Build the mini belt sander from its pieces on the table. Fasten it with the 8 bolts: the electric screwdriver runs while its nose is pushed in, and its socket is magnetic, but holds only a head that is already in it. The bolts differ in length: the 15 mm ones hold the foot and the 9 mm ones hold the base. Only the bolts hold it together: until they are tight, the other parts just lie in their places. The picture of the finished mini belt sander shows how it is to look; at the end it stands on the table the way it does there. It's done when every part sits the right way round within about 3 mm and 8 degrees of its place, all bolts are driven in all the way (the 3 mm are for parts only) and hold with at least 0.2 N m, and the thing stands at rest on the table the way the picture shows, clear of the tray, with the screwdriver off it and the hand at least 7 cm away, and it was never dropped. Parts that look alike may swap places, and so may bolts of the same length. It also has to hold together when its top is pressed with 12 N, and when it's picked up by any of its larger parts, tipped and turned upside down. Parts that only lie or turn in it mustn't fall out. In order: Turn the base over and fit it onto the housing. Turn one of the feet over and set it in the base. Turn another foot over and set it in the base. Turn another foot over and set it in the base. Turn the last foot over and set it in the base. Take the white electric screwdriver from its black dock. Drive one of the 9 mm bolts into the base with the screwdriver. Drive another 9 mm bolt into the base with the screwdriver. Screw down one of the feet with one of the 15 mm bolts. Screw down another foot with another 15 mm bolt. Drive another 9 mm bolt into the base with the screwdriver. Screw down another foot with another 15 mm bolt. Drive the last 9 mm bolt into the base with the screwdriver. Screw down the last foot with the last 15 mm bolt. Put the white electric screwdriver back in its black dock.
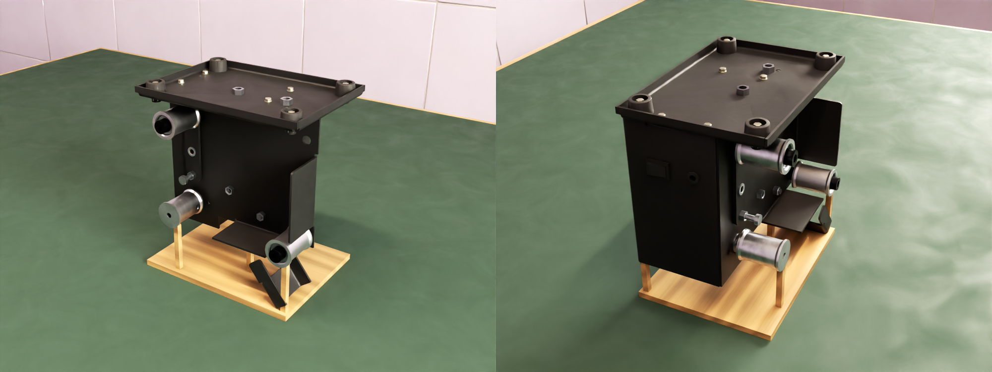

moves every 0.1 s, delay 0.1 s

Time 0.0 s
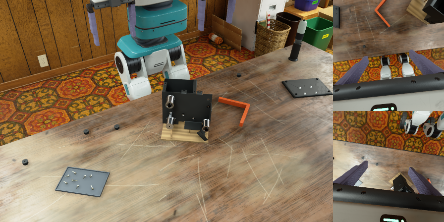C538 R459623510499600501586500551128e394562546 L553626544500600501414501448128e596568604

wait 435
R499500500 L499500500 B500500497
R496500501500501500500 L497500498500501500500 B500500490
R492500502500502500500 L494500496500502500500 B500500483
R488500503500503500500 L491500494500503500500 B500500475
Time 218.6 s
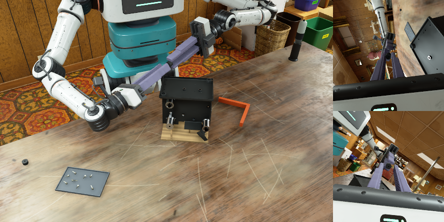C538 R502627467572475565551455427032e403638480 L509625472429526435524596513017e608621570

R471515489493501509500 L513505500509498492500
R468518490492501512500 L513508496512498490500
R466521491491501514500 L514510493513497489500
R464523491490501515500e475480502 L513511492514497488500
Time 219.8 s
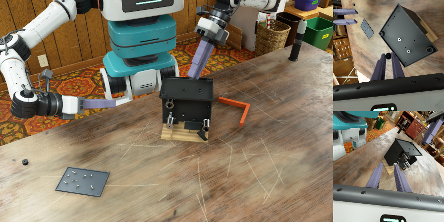C538 R457653454571544556570464439036e378619485 L526636465462584461557555562017e600601545

R460521488490501515500 L515508495513496487500
R460521488490502515500 L515507495513497488500
R460520488490502515500 L515508495513497488500
R459520488490501515500 L514509495513497488500
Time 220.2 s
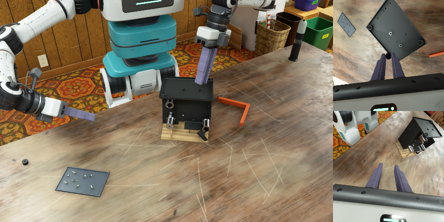C538 R437664448557569544577473442036e370613489 L534640463482597481561526575017e589593532

R458521488489501516500 L512510496511497489500
R458521489489502516500 L509511497509498492500
R458520490490502515500 L507512498506499494500
R458521489490502515500 L504513498503499496500
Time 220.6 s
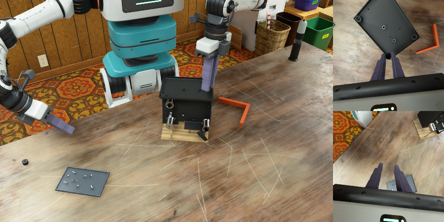C538 R421672443542585532580481444036e366610493 L538644462496600496561506579017e582591526

R457522488490502515500 L502511499
R456521489490502515500 L501507500500500500500
R457519489490502515500 L501503500
R461518489490501515500 L500501500
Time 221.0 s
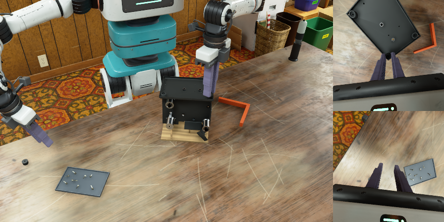C538 R400683437520597515582492443036e361607499 L540648461499600499560501580017e580593525

R467519490491501513500
R473519491493501510500
R481518494496501506500
R489516497497501504500
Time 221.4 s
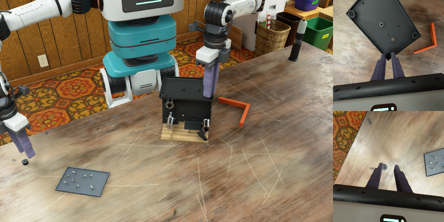C538 R386691433503600503582499443036e359607501 L539648461499600499560501580017e580593525

R495512499
R498507500
R500503499
hold
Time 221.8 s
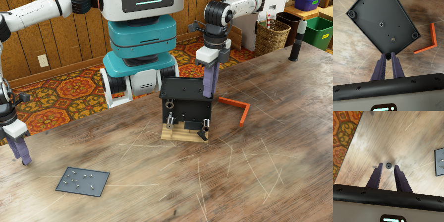C538 R384695433500600501581500442036e359608501 L539648461499600499560501580017e580593525

hold
hold
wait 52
R500501501 L500501501
R500503501 L501502500
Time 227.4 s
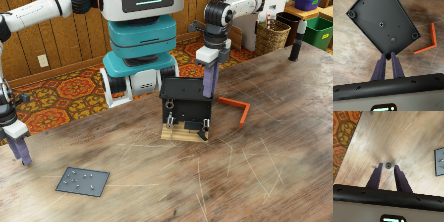C538 R384696432500600501582500442036e360608501 L539648461499600499560501580017e580593525

R500504500 L501503500
R500505500 L501504500
R500506500 L501505500
R500505500 L500504500
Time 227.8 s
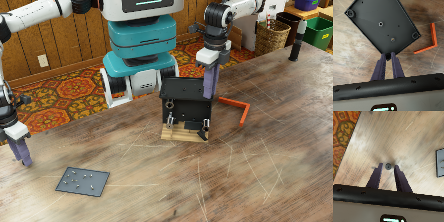C538 R384698432500600501582500442036e360608501 L540650461499600499560501580017e580594525

R500504500
L500501500
hold
hold
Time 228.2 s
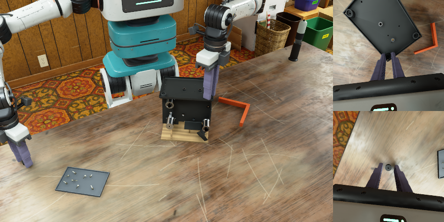C538 R384699432500600501582500442036e360609500 L540651461499600499560501580017e580594525

R500500500500500500464 L500500500500500500514
L500500500500500500512
hold
hold
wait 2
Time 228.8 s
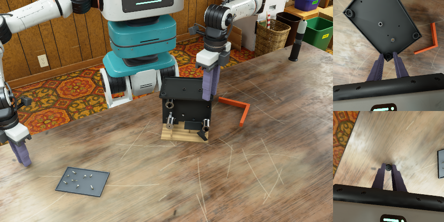C538 R384699432500600501582500442019e360609500 L540651461499600499560501580029e580594525

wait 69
R500498500 L500498499
R500496501 L500496499
R500492501 L499493500
R502488501501500499500 L498490501500499502503
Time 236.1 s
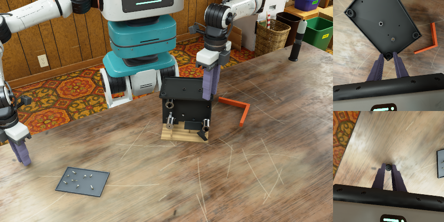C538 R384697433500600501582500442019e360608501 L540649461499600499560502580029e580593525

R508484503502500497500 L496488502501497504500
R515481504503501495500 L495488503502495506500
R524480507505501492500 L493489504502494509500
R531481511507501489500 L492490505502492513500
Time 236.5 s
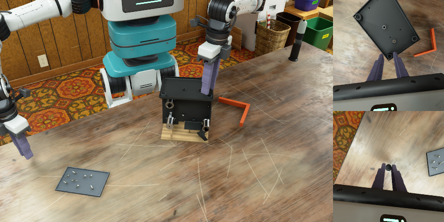C538 R390689435508600506581497441019e359607501 L537644462490599500555505584032e581593526

R537481513508502487500 L490492505502491515500
R541480513510502485500 L489492505502490515500
R544480513510502484500 L488492506503490515500
R544480513510502484500 L488493506503490516500
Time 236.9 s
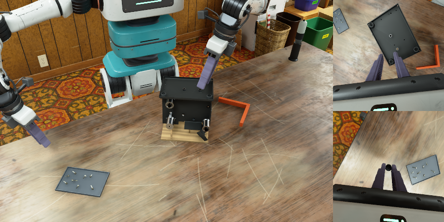C538 R408680441529594518577488438019e361608499 L533640465467595500539513591032e586597529

R544479513510502484500 L488492506502490516500
R543478512510503484500 L489492505502490516500e514511514
R543477513509503484500 L489492505503490516500
R543477513509502484500 L489491504503490516500
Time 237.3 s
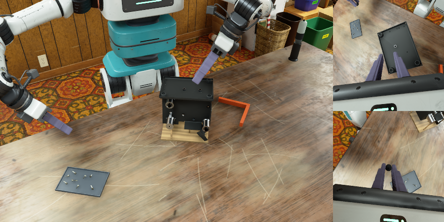C538 R425672445549583528572481433019e363609496 L528637467448586497523517596032e591601534

R544477513510502484500 L489491504503490516500
R543477512510502484500 L489491504503490516500
R543477513509502484500 L489491504502490516500
R543477513509502484500 L490490505502490516500
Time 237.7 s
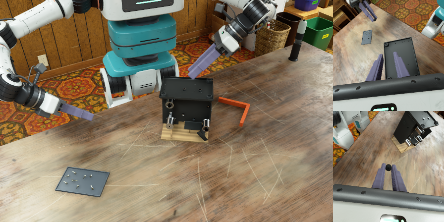C538 R446660452569561538563474427019e366613494 L523632468428569489501517599032e597610542

R543476513509502484500 L491490505503490516500
R541476513510503484500e504508497 L491490504503490516500
R540476512510503484500 L492490504502490516500e510513521
R541476511509502483500 L492489504502490516500
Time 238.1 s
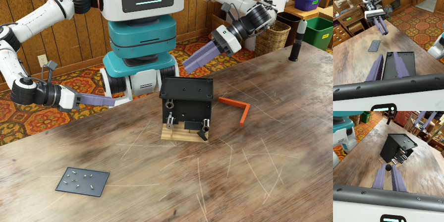C538 R463651457581540542555472422019e368616493 L519629470418553481484512598032e600615549

R541476510509502484500 L492490504502491515500
R541477510510503484500 L491492503503491515500
R541477510510503484500 L490493502502492513500
R541476510509502484500 L488495500501494510500
